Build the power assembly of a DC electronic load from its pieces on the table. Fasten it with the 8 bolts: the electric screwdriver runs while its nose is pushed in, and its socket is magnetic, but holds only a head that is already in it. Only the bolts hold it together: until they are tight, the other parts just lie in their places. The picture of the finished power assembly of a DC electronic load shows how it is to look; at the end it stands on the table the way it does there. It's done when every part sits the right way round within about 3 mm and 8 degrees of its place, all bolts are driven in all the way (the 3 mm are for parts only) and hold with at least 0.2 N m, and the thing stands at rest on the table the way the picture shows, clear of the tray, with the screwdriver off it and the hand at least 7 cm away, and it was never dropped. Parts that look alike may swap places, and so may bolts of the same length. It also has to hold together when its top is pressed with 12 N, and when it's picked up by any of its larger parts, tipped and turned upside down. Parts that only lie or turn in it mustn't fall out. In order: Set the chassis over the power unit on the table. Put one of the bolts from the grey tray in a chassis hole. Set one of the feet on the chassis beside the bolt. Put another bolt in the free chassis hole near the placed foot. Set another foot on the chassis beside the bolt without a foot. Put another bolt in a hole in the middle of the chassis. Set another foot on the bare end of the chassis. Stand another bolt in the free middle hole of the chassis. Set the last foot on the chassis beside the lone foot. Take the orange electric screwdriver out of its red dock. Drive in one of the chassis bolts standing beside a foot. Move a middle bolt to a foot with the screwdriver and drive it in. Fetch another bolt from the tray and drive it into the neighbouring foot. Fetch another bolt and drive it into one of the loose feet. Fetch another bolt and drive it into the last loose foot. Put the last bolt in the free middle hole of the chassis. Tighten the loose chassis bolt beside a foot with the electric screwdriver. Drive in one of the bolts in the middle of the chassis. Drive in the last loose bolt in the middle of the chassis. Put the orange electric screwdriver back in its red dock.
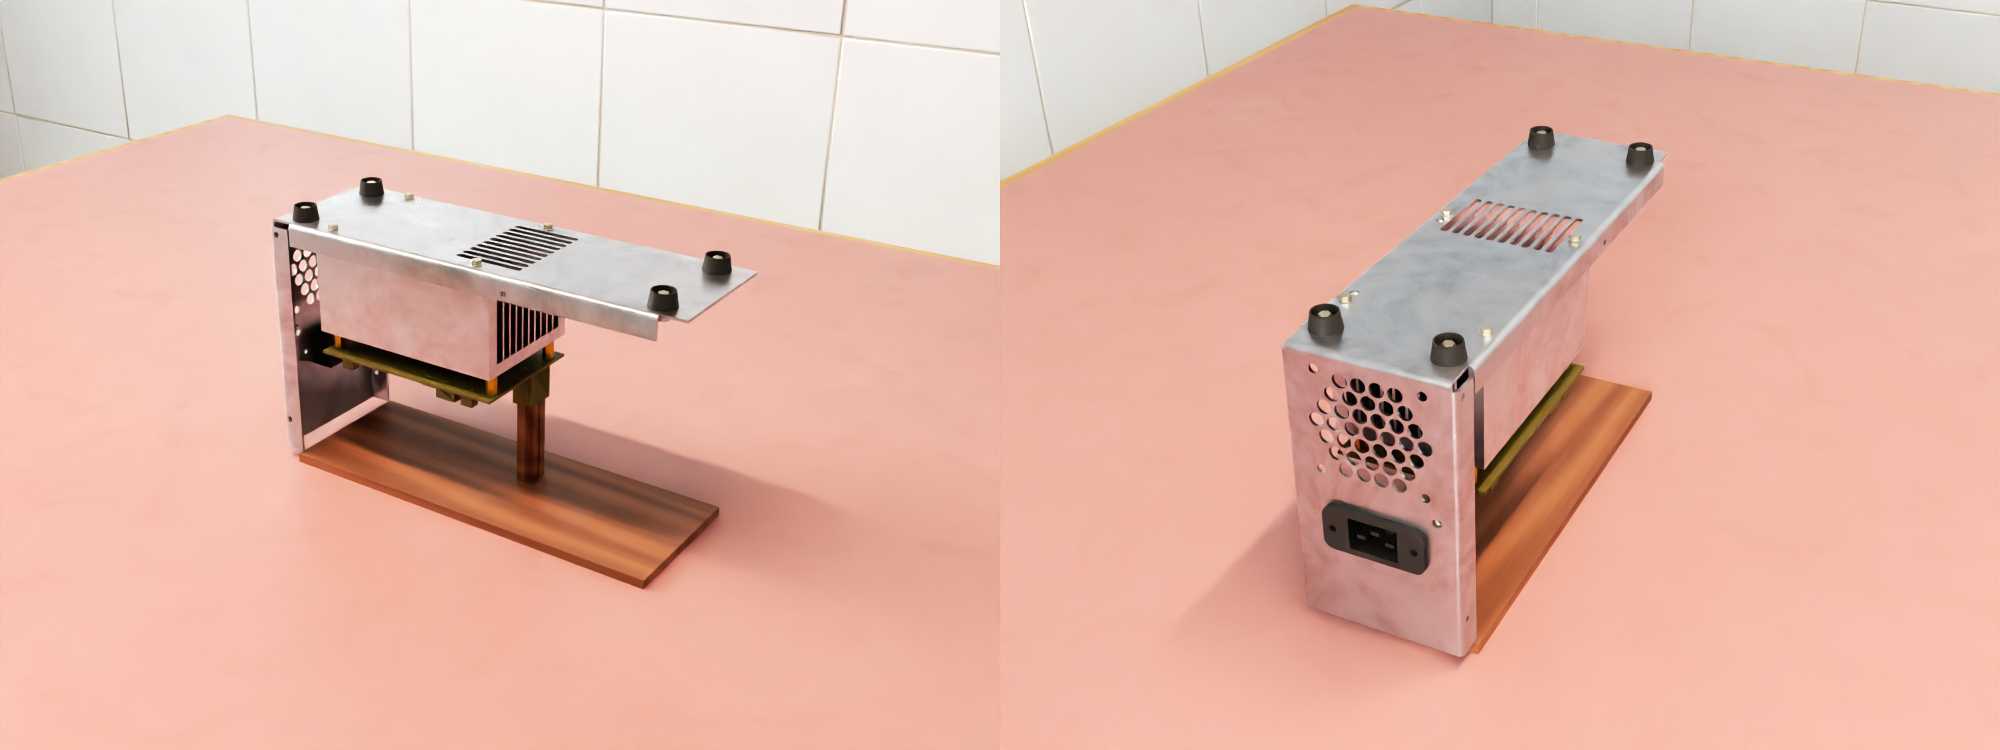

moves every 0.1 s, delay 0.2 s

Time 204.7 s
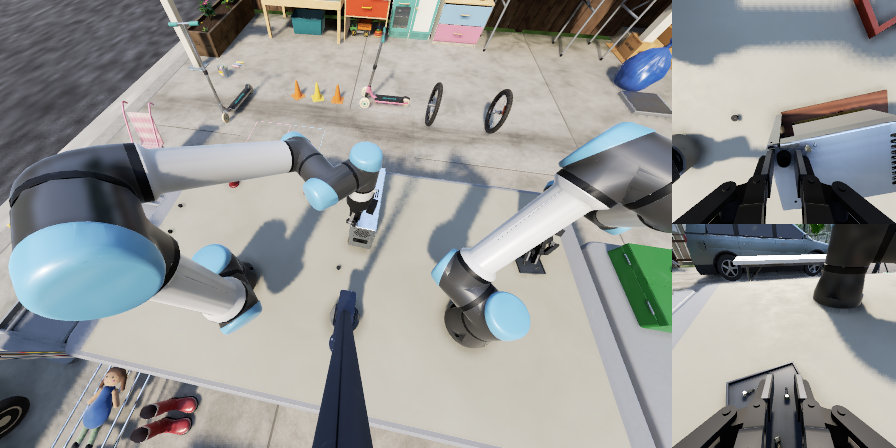C560 R687701328465547419408500540022 L518664347499600500542500591022

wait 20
R500501501500500500490
R499503501500499500500
R498505501500498500500
R498505501500497500500
R499504501
R500503501
R500502500
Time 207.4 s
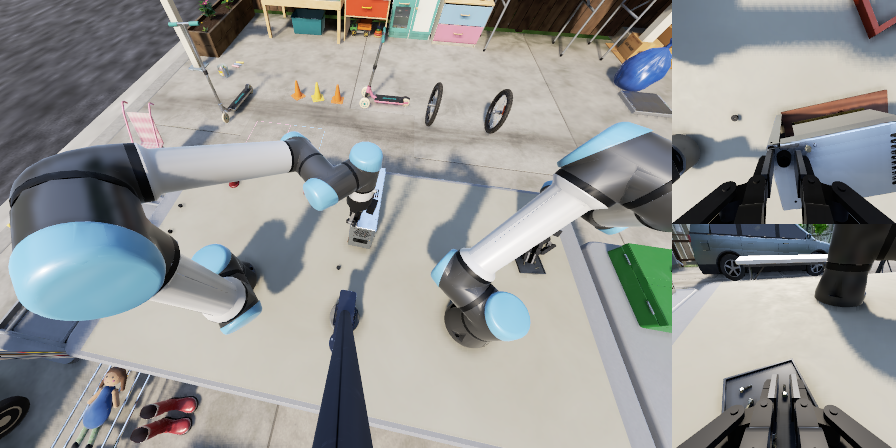C560 R687703328467546418407500537012 L518664347499600500542500591022

R500502500
R500503500
R500503500
R500503500
R500503500
